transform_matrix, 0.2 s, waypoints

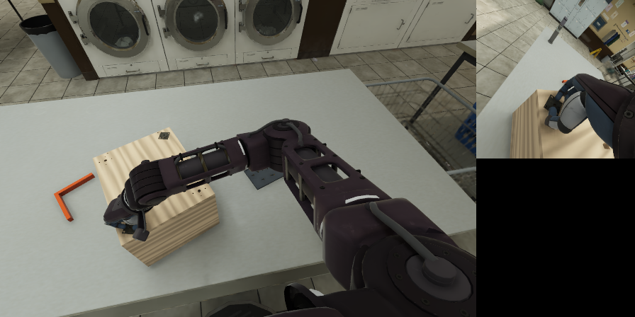R 412 105 194, -3 2 -100, 49 87 0, 8, tips 15 25 90, 15 54 91, 5 38 55, -8 35 48, -18 34 44. Base. Head -26 51. Camera 119 -34 711, 56 -27 -78, -44 -90 0
matrix: -0.870 0.492 -0.031 0.412 0.492 0.871 0.017 0.105 0.036 -0.001 -0.999 0.194; gripper: 0.008; thumb: 0.015 0.025 0.090; index: 0.015 0.054 0.091; middle: 0.005 0.038 0.055; ring: -0.008 0.035 0.048; little: -0.018 0.034 0.044
base: 0.000 0.000 0.000
head: -0.450 0.897

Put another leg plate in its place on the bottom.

matrix: -0.870 0.492 -0.032 0.411 0.492 0.871 0.017 0.104 0.036 -0.001 -0.999 0.195; gripper: 0.004; thumb: 0.015 0.028 0.089; index: 0.015 0.051 0.090; middle: 0.005 0.038 0.056; ring: -0.008 0.035 0.050; little: -0.018 0.034 0.045
head: -0.448 0.897
